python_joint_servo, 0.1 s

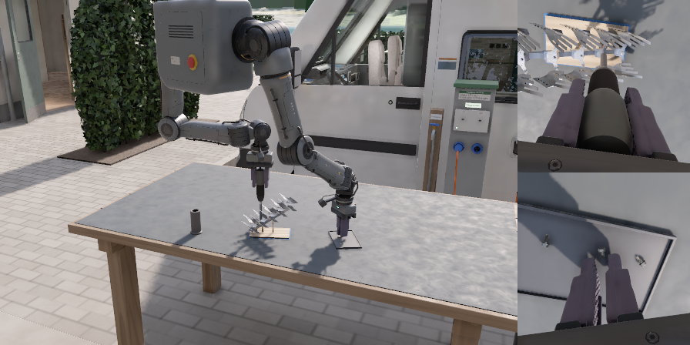R joints 9 7 -9 57 -19 -63 40, 425 -243 25, -1 0 -100, 28 96 0, 11. L joints -1 14 -67 108 44 -97 62, 231 5 207, 0 0 -100, -62 78 0, 37. Torso joints 665. Base. Camera -932 -1284 820, 63 71 -31, 74 -67 -1
right.servo_j([0.150, 0.121, -0.149, 0.990, -0.325, -1.104, 0.703])
right.gripper.move(0.011)
left.servo_j([-0.010, 0.239, -1.169, 1.883, 0.774, -1.692, 1.083])
left.gripper.move(0.037)
torso.move(0.665)
base.move(0.000, 0.000, 0.000)

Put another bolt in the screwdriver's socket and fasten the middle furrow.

right.servo_j([0.151, 0.120, -0.148, 0.989, -0.325, -1.103, 0.703])
left.servo_j([-0.002, 0.243, -1.178, 1.885, 0.774, -1.695, 1.094])
left.gripper.move(0.000)
